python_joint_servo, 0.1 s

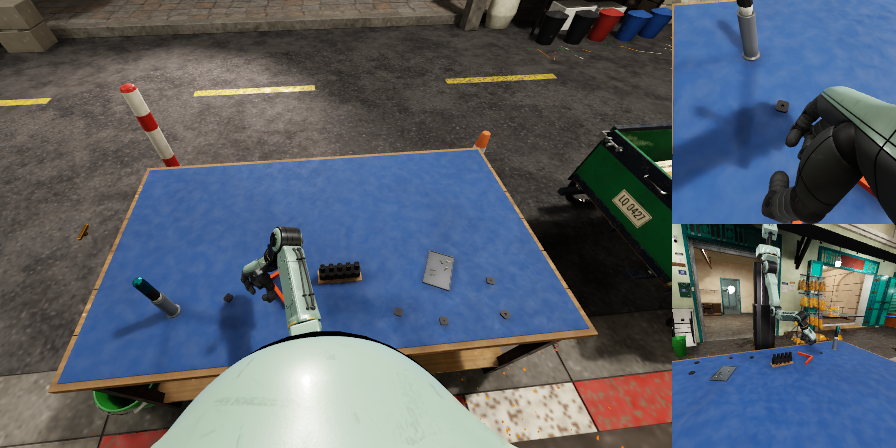R joints -10 14 82 29 -93 -29, 501 198 97, -48 4 -87, 58 76 -29, 22, tips 22 28 129, 22 85 131, 8 52 90, -14 49 80. Torso joints 755. Base. Camera 104 -7 968, 61 -6 -79, -10 -100 0
arm.servo_j([-0.174, 0.252, 1.431, 0.507, -1.621, -0.503])
arm.gripper.move(0.022)
arm.move_thumb(0.022, 0.028, 0.129)
arm.move_index(0.022, 0.085, 0.131)
arm.move_middle(0.008, 0.052, 0.090)
arm.move_ring(-0.014, 0.049, 0.080)
torso.move(0.755)
base.move(0.000, 0.000, 0.000)

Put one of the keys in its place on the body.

arm.servo_j([-0.129, 0.208, 1.524, 0.404, -1.671, -0.300])
arm.move_index(0.023, 0.085, 0.131)
arm.move_middle(0.008, 0.052, 0.089)
arm.move_ring(-0.014, 0.049, 0.079)
